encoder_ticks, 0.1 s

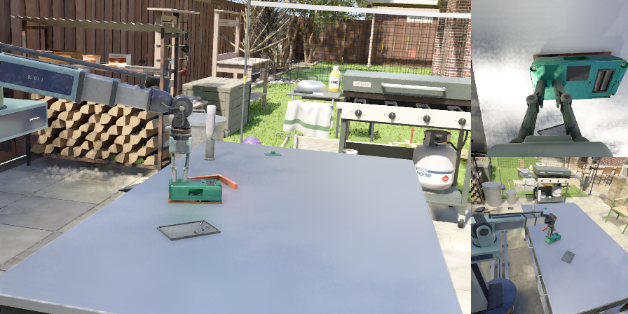R joints -18 80 80 80 -1 -81 90, 630 183 74, 0 -1 -100, 95 31 0, 18. Torso joints 675. Base. Camera 1148 -1490 555, -19 95 -23, 98 21 5
1846,2963,80,80,2034,1124,3067,18,675,0,0,2048

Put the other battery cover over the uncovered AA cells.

1846,2963,80,80,2033,1124,3068,18,675,0,0,2048
